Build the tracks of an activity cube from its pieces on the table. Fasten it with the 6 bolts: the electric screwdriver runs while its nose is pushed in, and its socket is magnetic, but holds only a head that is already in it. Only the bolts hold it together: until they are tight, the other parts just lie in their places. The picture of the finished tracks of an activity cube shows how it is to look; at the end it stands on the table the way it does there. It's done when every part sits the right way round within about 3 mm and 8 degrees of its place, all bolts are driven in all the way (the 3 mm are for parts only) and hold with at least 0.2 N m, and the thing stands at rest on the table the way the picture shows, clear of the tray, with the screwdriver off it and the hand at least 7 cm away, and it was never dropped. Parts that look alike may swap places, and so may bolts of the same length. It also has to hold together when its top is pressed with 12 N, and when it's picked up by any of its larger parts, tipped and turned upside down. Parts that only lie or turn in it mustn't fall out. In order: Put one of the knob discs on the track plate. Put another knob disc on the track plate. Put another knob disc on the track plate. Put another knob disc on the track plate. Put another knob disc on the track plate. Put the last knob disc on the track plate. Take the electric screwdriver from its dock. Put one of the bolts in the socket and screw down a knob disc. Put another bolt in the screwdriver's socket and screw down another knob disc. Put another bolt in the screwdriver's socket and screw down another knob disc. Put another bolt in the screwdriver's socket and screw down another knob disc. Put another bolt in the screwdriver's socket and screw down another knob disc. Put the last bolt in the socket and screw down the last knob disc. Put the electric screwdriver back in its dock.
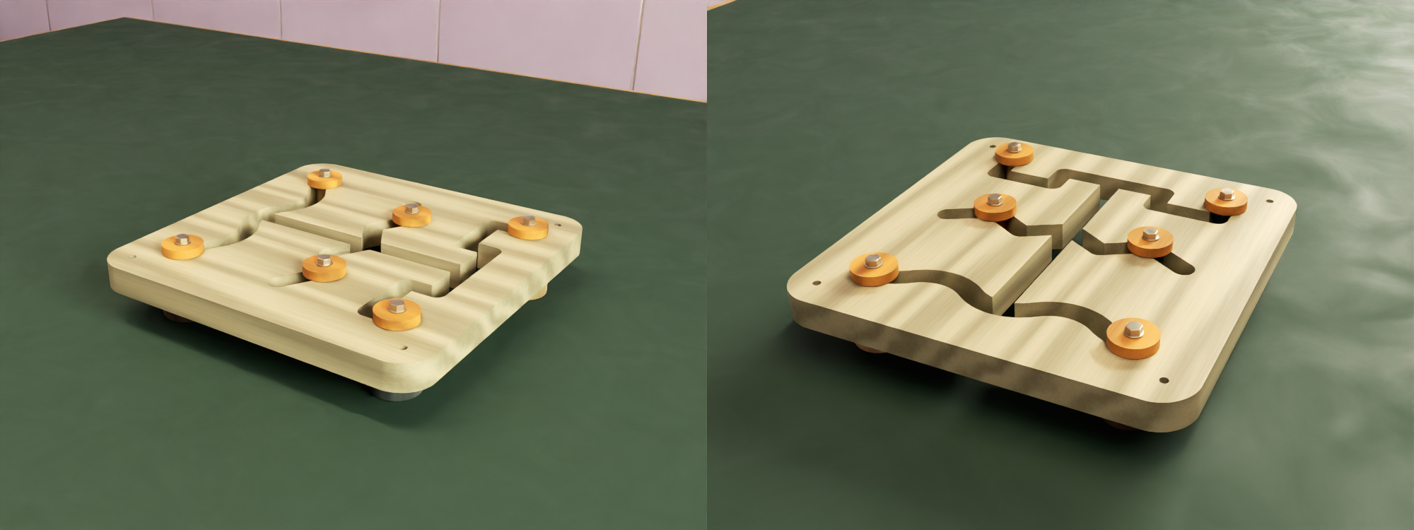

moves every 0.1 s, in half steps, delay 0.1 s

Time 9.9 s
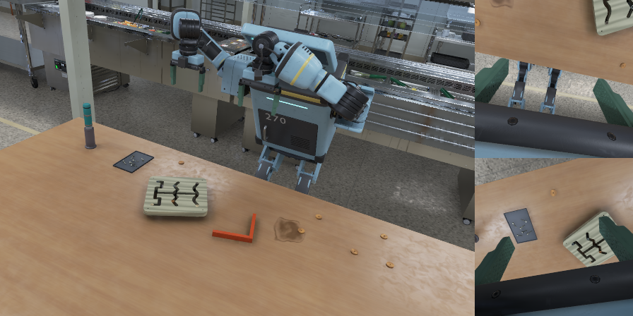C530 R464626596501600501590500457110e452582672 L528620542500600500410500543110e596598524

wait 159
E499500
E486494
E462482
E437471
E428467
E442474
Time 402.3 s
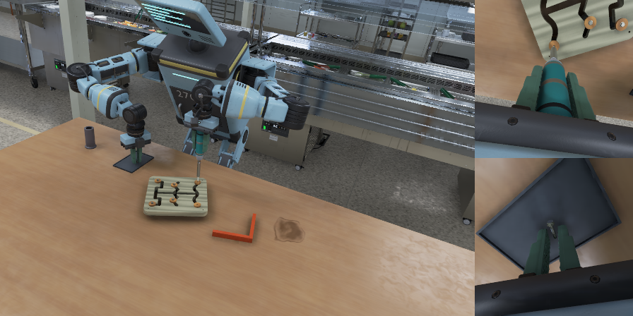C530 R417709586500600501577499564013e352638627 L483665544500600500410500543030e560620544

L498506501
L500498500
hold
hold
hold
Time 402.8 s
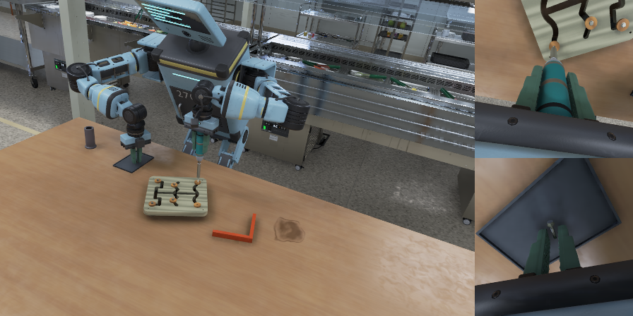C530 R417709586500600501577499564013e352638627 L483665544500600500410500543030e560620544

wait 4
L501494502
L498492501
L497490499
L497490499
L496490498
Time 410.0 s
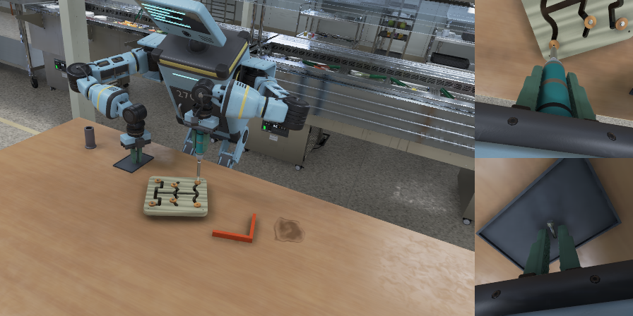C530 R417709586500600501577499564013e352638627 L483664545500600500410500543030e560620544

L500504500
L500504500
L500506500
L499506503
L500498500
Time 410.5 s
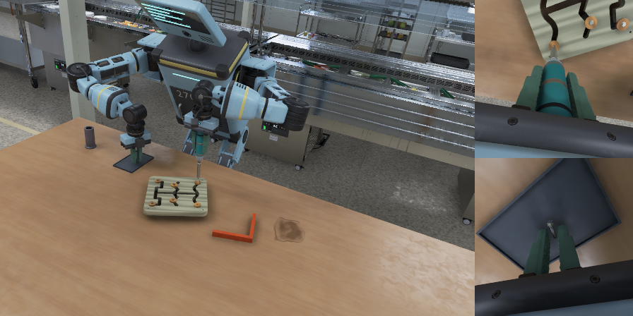C530 R417709586500600501577499564013e352638627 L483665545500600499410500543030e560621544

L500498500
hold
hold
hold
hold
hold
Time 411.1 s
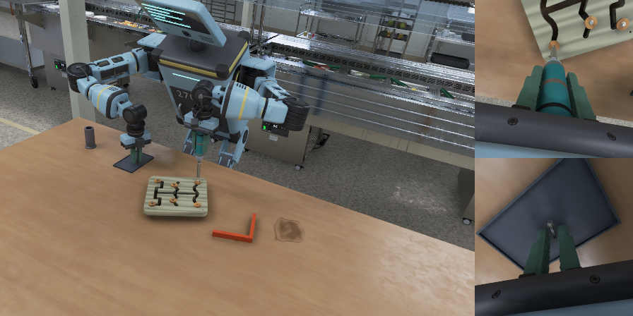C530 R417709586500600501577499564013e352638627 L483665545500600500410500543030e560621544

L501498502
L501494502
L501490502
L499486498
L498488497
L497490495
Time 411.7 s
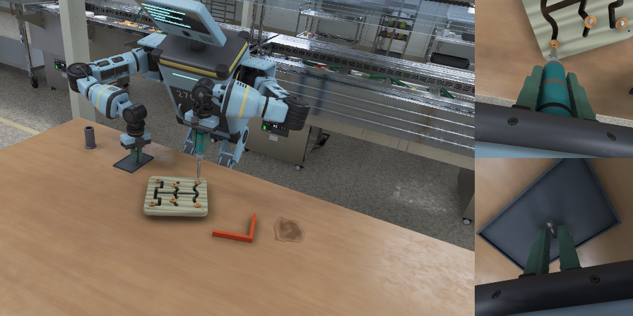C530 R417709586500600501577499564013e352638627 L483663545500600500410500543030e560620544

L496492498
hold
hold
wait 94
L503500501
L503504501
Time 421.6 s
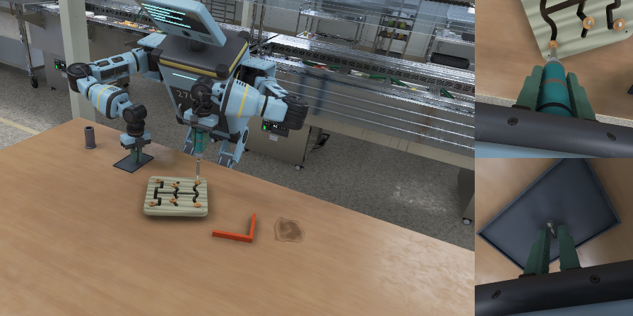C530 R417709586500600501577499564013e352638627 L483662544500600500410500543030e559620543

hold
L500504500
L500504500
L502504499
L502502499
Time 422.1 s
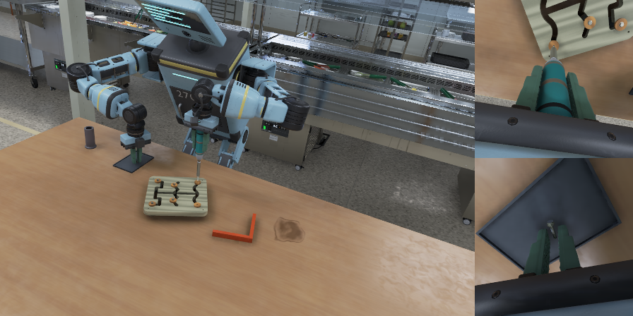C530 R417709586500600501577499564013e352638627 L483664544500600500410500543030e560620544

L500502500
hold
hold
hold
hold
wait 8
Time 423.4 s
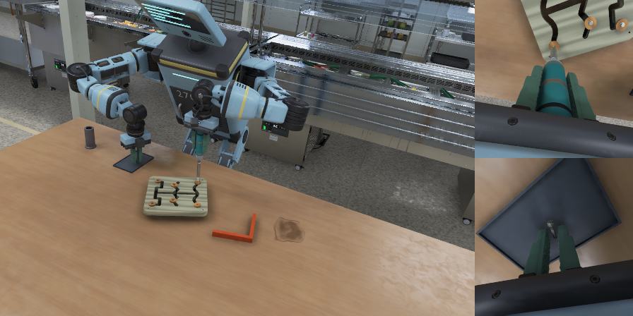C530 R417709586500600501577499564013e352638627 L483664544500600500410500543030e560621544

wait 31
L498500501
hold
L500502500
hold
L501502502
L501502502
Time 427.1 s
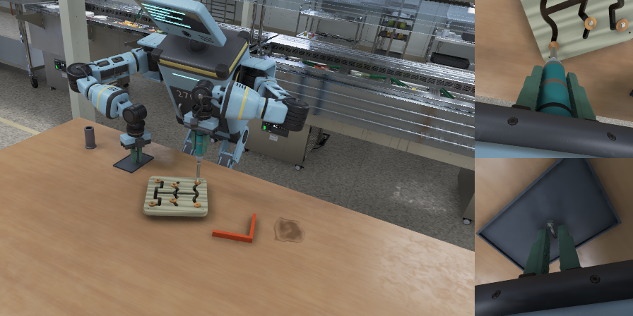C530 R417709586500600501577499564013e352638627 L483665544500600500410500543030e560621544

L500502500
L500502500
hold
hold
hold
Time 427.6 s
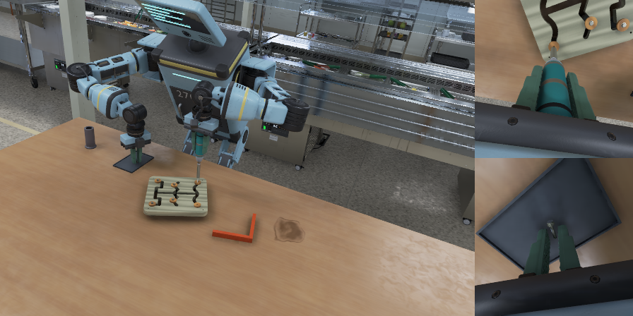C530 R417709586500600501577499564013e352638627 L483666545500600500410500543030e560621544

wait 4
L498500501
hold
L497500499
hold
L499500498
L500502500
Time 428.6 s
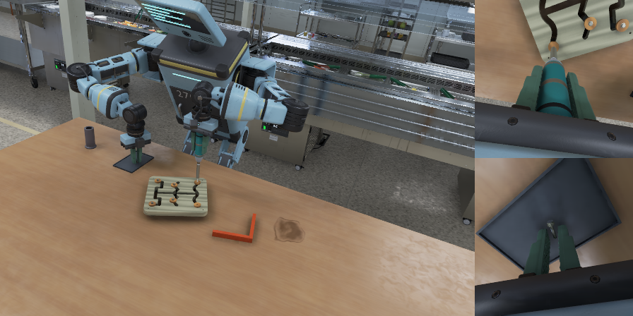C530 R417709586500600501577499564013e352638627 L483666544500600500410500543030e559621543

L499504503
L501504502
L500504500
L499506498
L500506500
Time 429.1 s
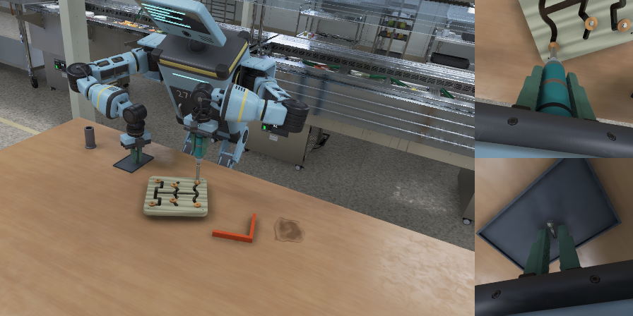C530 R417709586500600501577499564013e352638627 L482668545500600500410500543030e559622543

L501504502
L501502502
hold
hold
hold
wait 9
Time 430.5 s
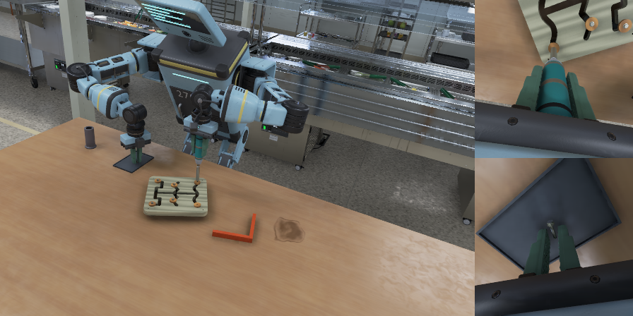C530 R417709586500600501577499564013e352638627 L483669545500600500410500543030e560623543

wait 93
R500500500500500500487
hold
hold
hold
hold
hold
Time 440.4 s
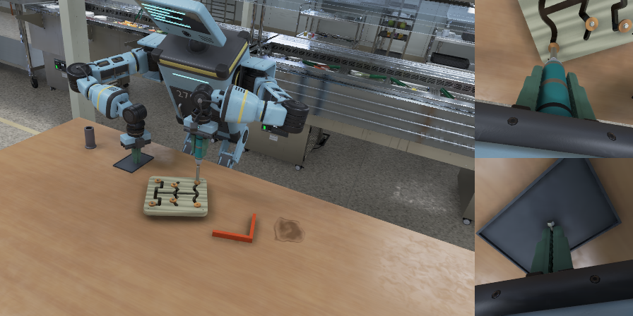C530 R417709586500600501577499564002e352638627 L483669545500600500410500543030e560623543

hold
L500502500
L503506501
L503510501
L502512499
R500492500
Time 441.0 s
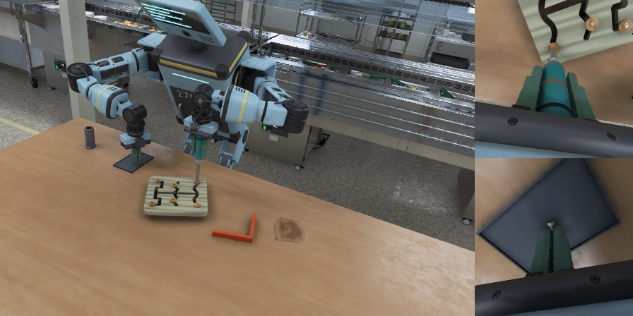C530 R417709586500600501576499564003e352638627 L483669545499600499410500543030e560623544

R503478501
R500456500500510500500 L501508502
R499436498500524500500
R508432483508546505500 L500510500
R525442465520570509500
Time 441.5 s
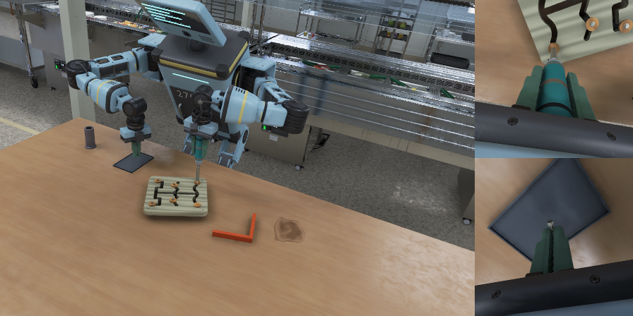C530 R417698586500600501584499554003e352632625 L483670545500600499410500543030e560623544

R542466447530582509500
R552488437535586506500e577500424
R557500434539586501500
R560500435537588495500
R562498431536588489500
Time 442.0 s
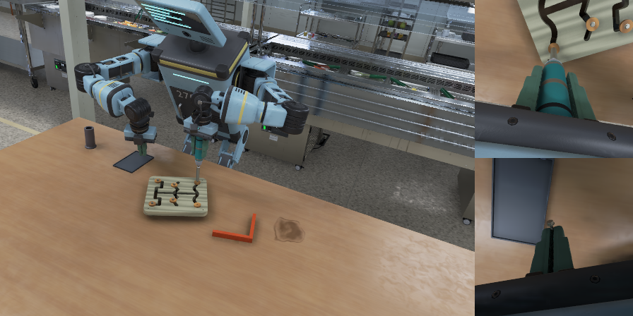C530 R429692571508595531598499479003e372634607 L483670545500600500410500543030e560624543

R562498424534588483500
R566500419530586476500 L500510500
R567504416525586472500
R570504414520588468500
R567504413513588465500 L500510500
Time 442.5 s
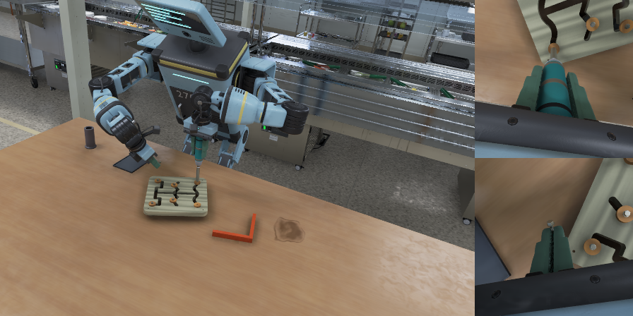C530 R447692551554577533551501414003e385644602 L483670545500600500410500543030e560624543

R570500414508584464500e497542517
R576498419503578467500
R573504443499552477500
R562520471498522489500 L502510499
R540530488
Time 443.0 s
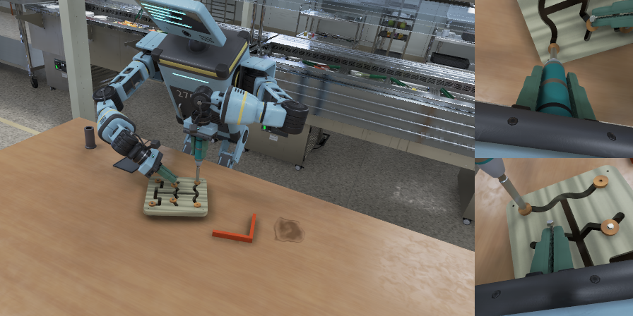C530 R467693532582557494491502400003e389653603 L483670545500600499410500543030e560624544

R516532495 L500510500
R503528498498502501500
R500518500
R500510500
hold
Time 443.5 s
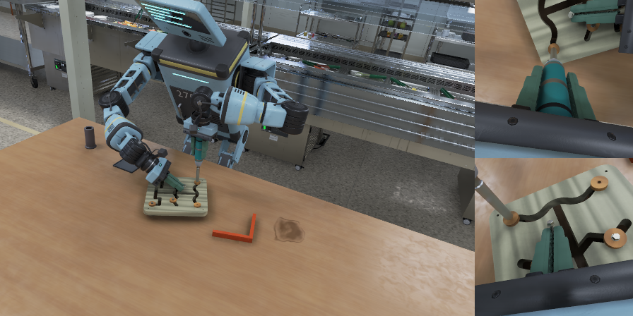C530 R471699531582557492490500401003e392656603 L482671545500600499410500543030e559624543

hold
L500510500
hold
L500510500
hold
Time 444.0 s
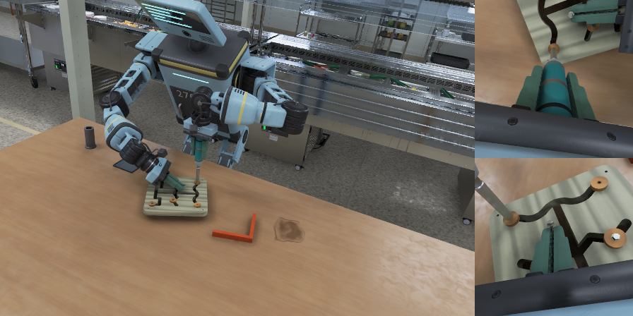C530 R471699531582557492490500401003e392656603 L483671545500600499410500543030e559624543

hold
hold
L502508499
hold
hold
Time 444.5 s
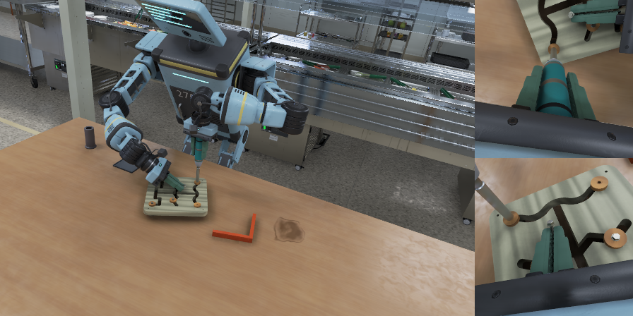C530 R471699531582557492490500401003e392656603 L483671545500600499410500543030e560624544

L500510500
hold
L502510499
hold
hold
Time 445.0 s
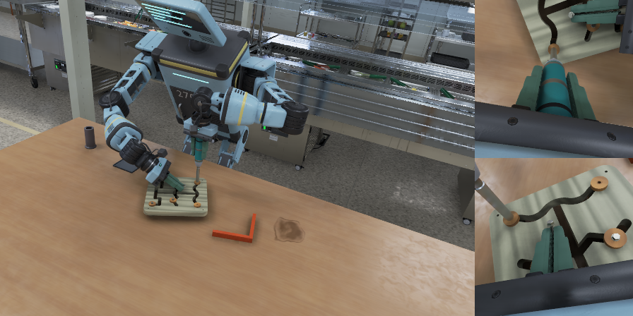C530 R471699531582557492490500401003e392656603 L483671545500600500410500543030e560624544

L500510500
hold
hold
hold
hold
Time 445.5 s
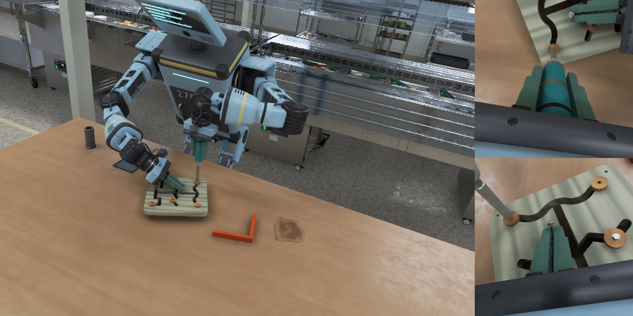C530 R471699531582557492490500401003e392656603 L483671545500600499410500543030e560624544

L502508499
L502498499
L502486499
L503472501
L501448502
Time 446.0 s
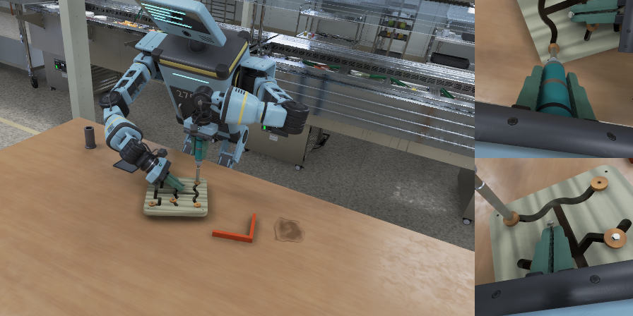C530 R471699531582556492490501401003e392656603 L483670545500600500410500543030e560623544

L498424501e492460498
R500504500e500500500 L492412495
R498494501500500500500 L473420484
R497478502499500496500 L452440474
R484460505499500479500 L439472468
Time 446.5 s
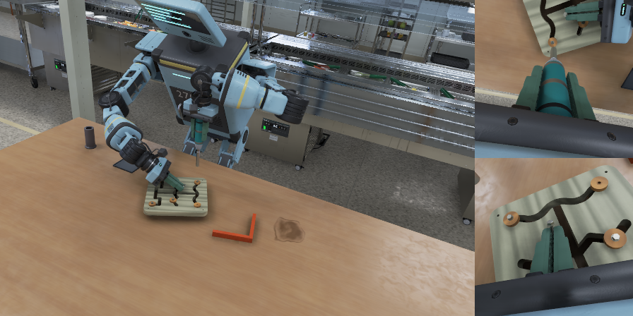C530 R471698532582556492490500401003e391656604 L479650543500600500410500543030e552612542

R472444509496500464500 L432490465
R463450512496500450500 L433502467
R461462513494498444500 L440504470
R468480509495500456500 L456504476
R480490506497500473500 L475502483
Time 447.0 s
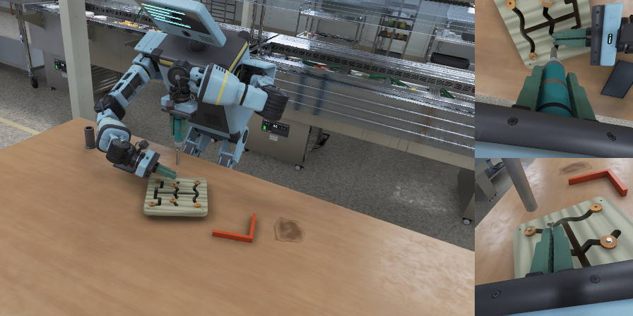C530 R463686534597521490490501400003e385667612 L462648534500600500410500543030e536612540

R492496503498500487500 L490500492
hold
hold
hold
hold
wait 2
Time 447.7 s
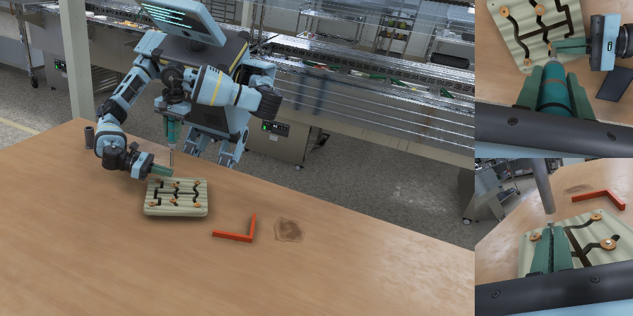C530 R461686534599513490490501401003e386669613 L460649533500600500410500543030e535612540

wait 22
L499502503
L502506506
L503508508
L501506504
L500506500
L500506500
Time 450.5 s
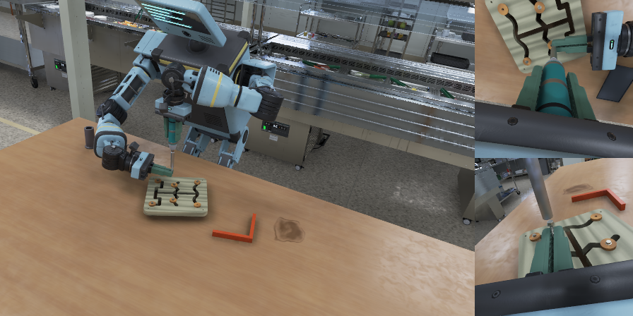C530 R461686534599513490490501401003e386669613 L460650534500600500410500543030e535613540

L500504500
L500502500
L501502497500512500500
L502502499500530500500
L500500500500548500500
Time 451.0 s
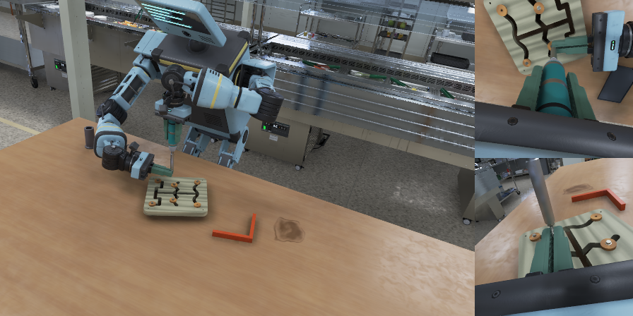C530 R461686534599513490490501401003e386669613 L460652533500600500413500549030e536614540

L500500500500564500500e500500500
L500500500499572498500
L498502501498574501500
L498502501498576501500
L500502500500574500500
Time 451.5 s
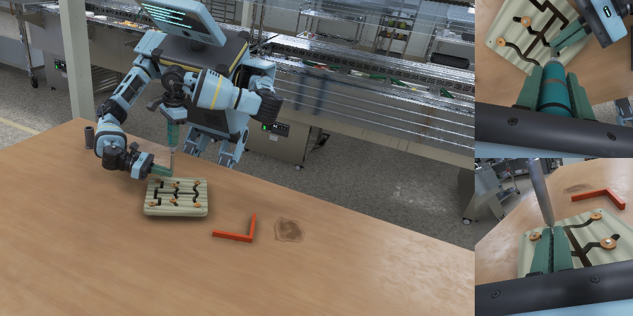C530 R461686534599513490490501401003e386669613 L460652534499600500458500591030e535615539

L500502500499574498500e500500500
L498502501498572501500
L501502502498560501500e506484501
Re500496500 L500498500500542500500
L502498499500520500500
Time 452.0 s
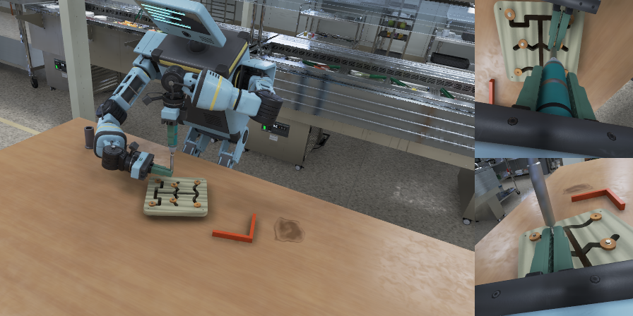C530 R461686534599513490490501401003e385669613 L460653534499600501520500598030e536614540

L500498500497498499500
L502504499499478498500
L501500497500462500500
L499500498500462500500
L499500498497472499500
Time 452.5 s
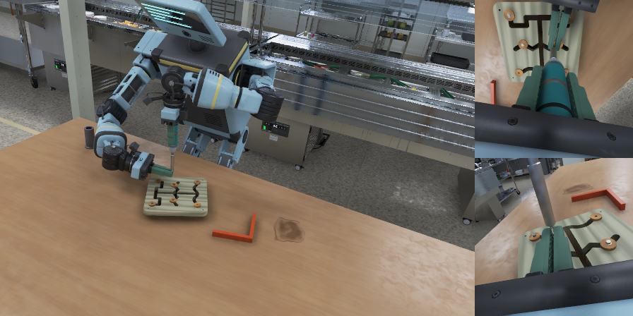C530 R461686534599513490490501401003e386669613 L460652534499600501506499600030e536613540

L499500498497484499500
hold
hold
hold
hold
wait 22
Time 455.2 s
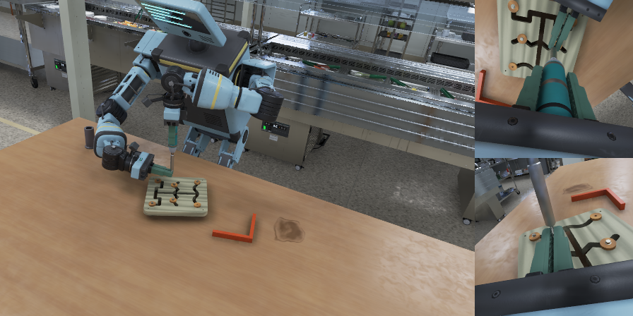C530 R461686534599513490490501401003e386669613 L460652534500600501496499600030e536613540

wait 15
R499500503500500500514
R499500503500500500510
R500500500
hold
R494500499
R484500501
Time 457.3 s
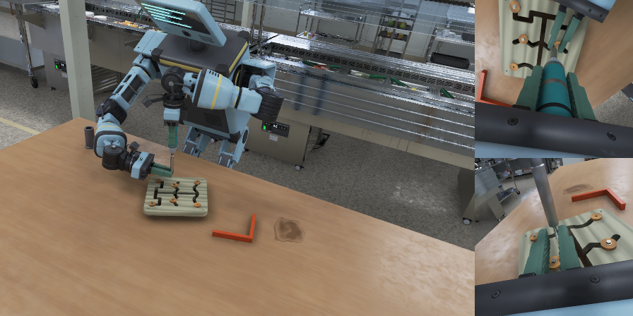C530 R461686535599513490490501401013e386669613 L460653534500600500496500600030e536613540

R480506499500498512500 L503498498500496500500
R485518495503498534500 L509498492500488500500
R502524489506500549500 L522502479500474500500
R527526487504500554500 L537504466500458500500e533498503
R539522487503500546500 L551506454500442500500
